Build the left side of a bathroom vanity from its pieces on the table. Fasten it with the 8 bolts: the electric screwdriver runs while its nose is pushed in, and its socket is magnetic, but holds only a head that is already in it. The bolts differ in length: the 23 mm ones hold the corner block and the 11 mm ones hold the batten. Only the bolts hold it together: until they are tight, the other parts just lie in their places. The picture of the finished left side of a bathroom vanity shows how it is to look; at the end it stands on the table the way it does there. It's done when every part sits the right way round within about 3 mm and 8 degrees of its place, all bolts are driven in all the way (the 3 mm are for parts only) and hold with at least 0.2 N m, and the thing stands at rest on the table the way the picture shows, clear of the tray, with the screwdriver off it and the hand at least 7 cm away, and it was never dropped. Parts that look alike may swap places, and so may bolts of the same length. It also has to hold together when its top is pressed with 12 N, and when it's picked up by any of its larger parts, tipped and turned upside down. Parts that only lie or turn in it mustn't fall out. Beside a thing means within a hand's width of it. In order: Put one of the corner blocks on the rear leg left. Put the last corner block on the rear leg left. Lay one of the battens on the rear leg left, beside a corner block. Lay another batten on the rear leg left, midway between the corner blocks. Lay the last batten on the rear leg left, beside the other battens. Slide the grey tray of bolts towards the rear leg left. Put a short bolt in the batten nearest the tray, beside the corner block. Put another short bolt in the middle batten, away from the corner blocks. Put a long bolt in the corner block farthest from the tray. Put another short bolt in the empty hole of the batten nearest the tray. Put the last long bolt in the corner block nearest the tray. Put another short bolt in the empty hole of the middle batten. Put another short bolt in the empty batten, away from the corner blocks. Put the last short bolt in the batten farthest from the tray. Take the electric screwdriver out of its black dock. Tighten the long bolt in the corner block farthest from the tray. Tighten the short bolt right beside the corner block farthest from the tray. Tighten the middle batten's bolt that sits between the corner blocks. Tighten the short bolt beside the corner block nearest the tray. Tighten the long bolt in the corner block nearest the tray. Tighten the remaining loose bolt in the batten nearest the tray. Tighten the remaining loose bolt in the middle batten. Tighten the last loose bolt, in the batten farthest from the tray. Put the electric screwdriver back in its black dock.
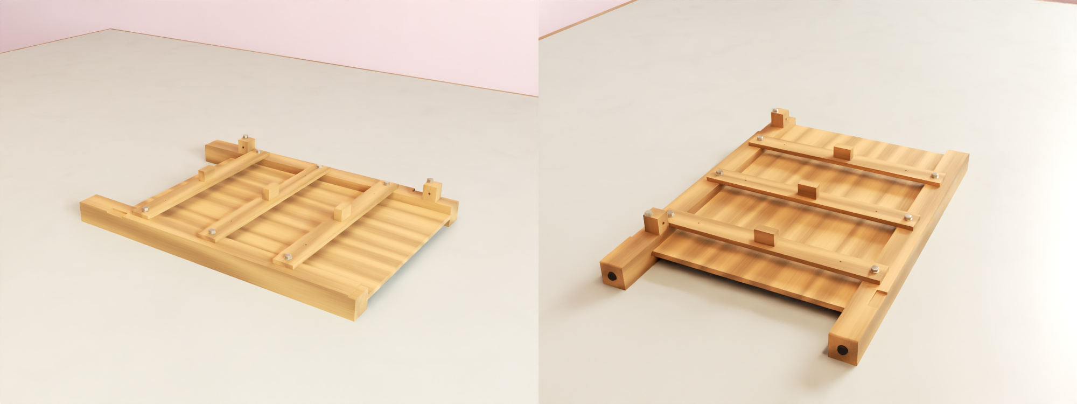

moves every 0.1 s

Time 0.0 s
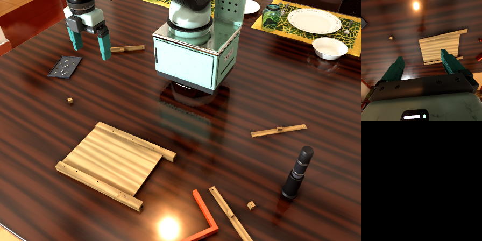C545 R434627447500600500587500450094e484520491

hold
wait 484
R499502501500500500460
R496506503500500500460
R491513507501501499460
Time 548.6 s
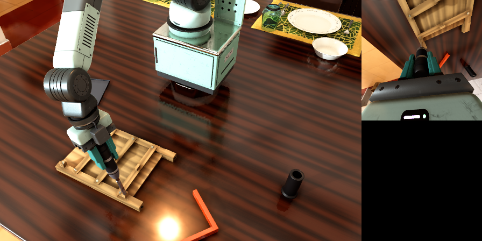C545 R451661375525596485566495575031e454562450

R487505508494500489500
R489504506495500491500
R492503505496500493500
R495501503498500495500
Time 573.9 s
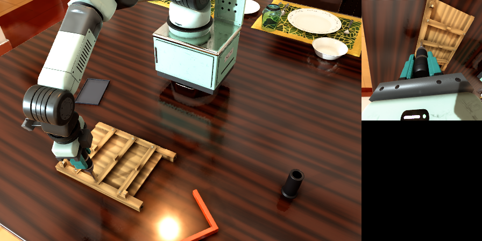C545 R435662377503598518503482598031e458577439

R500502501
R500501500
R500501500
R500501500
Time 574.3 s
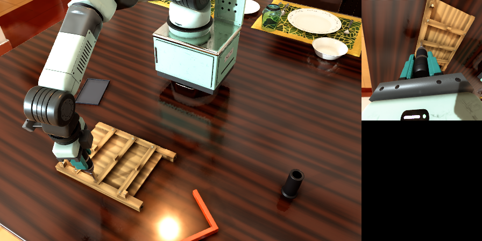C545 R435662377503598518503482598031e458577439

R500501501499500500500
R501500506495500501500
R502499512490500501500
R502499515487500502500
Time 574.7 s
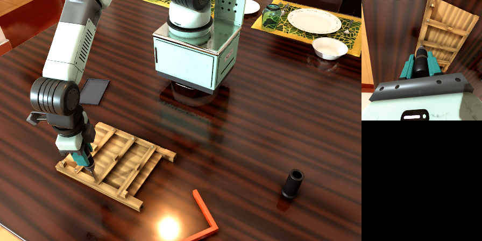C545 R436662380502600509503491600031e456570443

R502500515488500502500
R502500509493500501500
hold
R500501500
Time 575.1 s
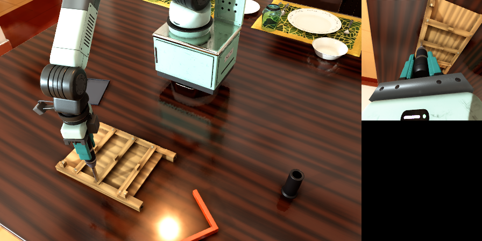C545 R437662383500600500504500600031e455561450

hold
hold
hold
hold
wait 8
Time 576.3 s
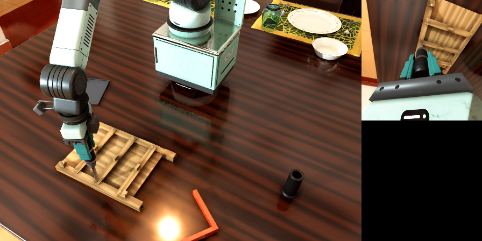C545 R436662383501600500504500600031e455561450

R500502500
R500503500
R500504500
R500504500
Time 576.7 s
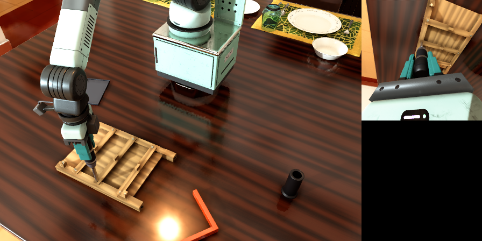C545 R436663383501600500504500600031e455561450

R500504500
R500504501
hold
hold
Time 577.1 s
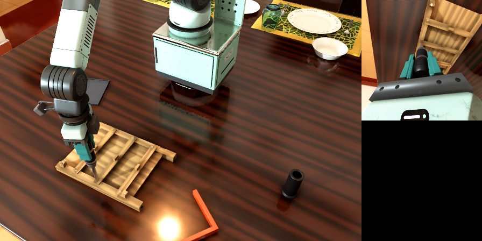C545 R436663383501600500504500600031e455561450

R500504500
hold
hold
hold
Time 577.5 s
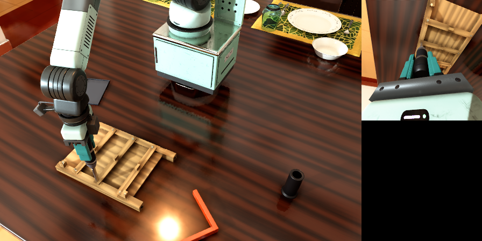C545 R436663383501600500504500600031e454561450

hold
hold
hold
R500504500
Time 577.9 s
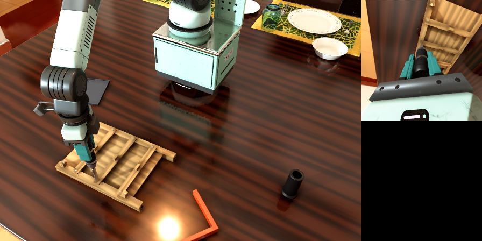C545 R436663383501600500504500600031e454561450

hold
hold
hold
hold
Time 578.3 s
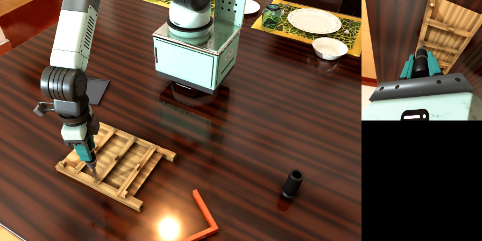C545 R436663383501600500504500600031e454561450

R500504501
hold
hold
hold
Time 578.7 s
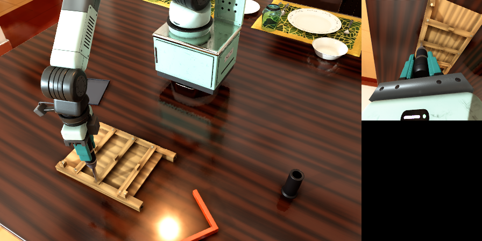C545 R436663383501600500503500600031e454561450

R500504500
hold
hold
hold
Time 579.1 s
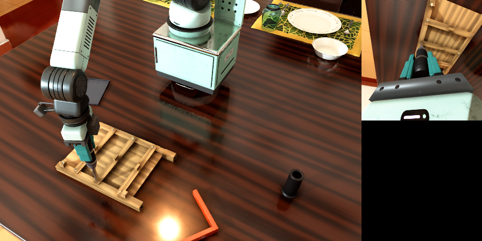C545 R436664383501600500504500600031e454561450

hold
hold
hold
R500504500
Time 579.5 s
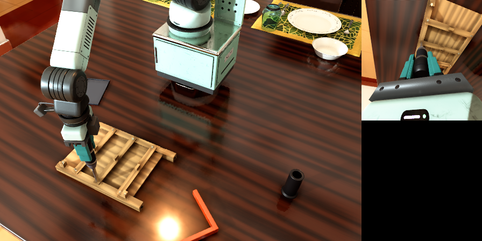C545 R436664383501600500504500600031e454561450

hold
hold
hold
hold
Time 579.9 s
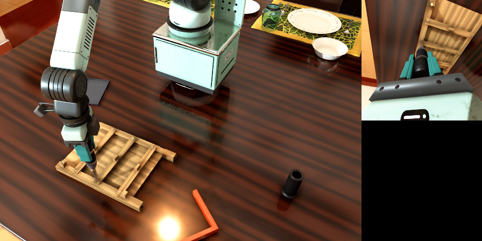C545 R436664383501600500504500600031e454562450

R500504501
hold
hold
hold
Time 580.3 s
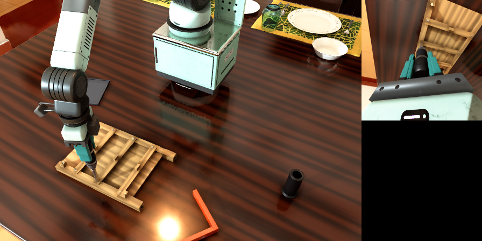C545 R436664383501600500503500600031e454562450

hold
R500503500
R500504500500501500500
hold
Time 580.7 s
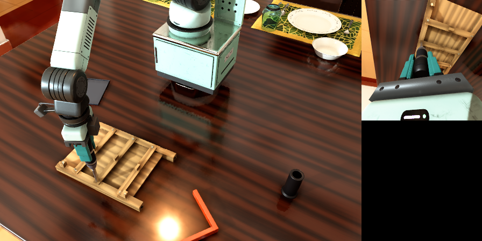C545 R436664383501600500503500600031e454562450

hold
hold
hold
hold
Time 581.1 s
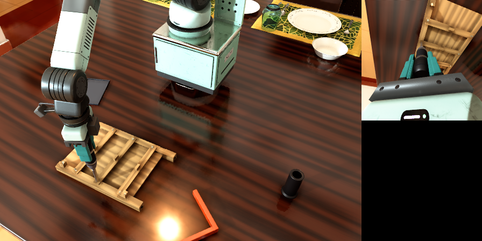C545 R436664383501600500503500600031e454562450

hold
hold
hold
hold
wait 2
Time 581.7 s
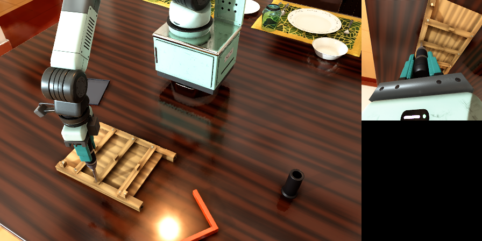C545 R436664383501600500503500600031e454562450

hold
hold
hold
hold
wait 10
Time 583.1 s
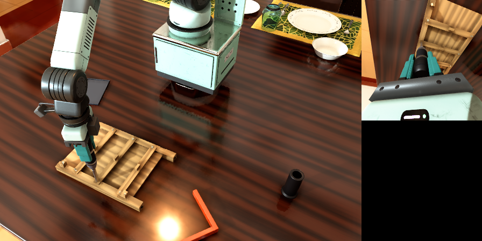C545 R436664383501600500503500600031e454562450

hold
R499502501499500499500
R498500501499500498500
R494500503498500495500
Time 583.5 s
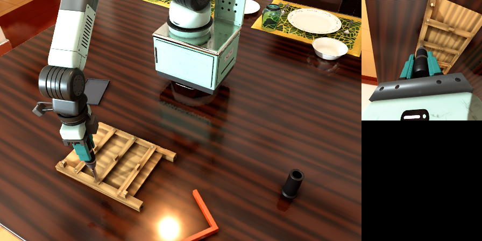C545 R436663384503600499503501600031e453561451

R490501505496500492500
R487502507494500489500
R486503508494500488500
R486504508494500488500
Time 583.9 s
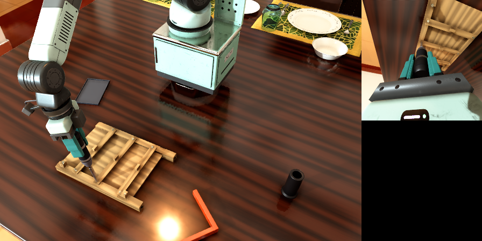C545 R430664387519598490504509599031e444565458

R486505508494500488500
R486505507494500488500
R488505507495500489500
R491503505496500492500
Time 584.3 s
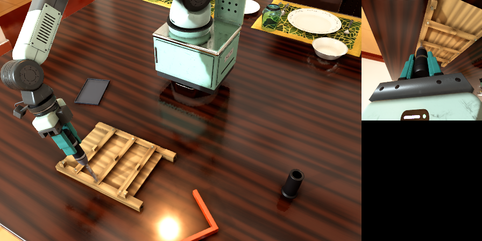C545 R425665389535592481506517598031e433573466

R493502504497500494500
R496499502
R498497501500500499500
R497492501500499500500
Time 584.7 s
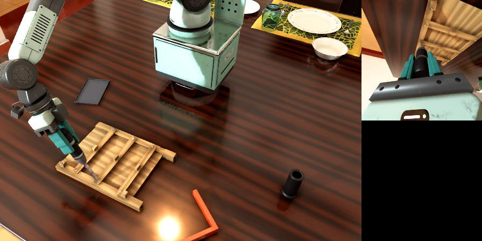C545 R424665390539590480507519598031e431576468

R492487502500497502500
R486486505501493505500
R482488507501489508500
R479491508501487509500
